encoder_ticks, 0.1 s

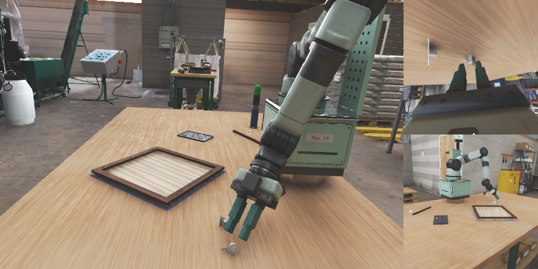R joints -82 62 -22 124 0 -42 29, 265 390 43, 44 49 -75, -75 66 -1, 24. Camera 373 879 396, -4 -96 -29, -100 3 5
1116,2758,1802,3460,2048,1571,2381,24

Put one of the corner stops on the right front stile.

1107,2798,1803,3457,2081,1503,2377,24
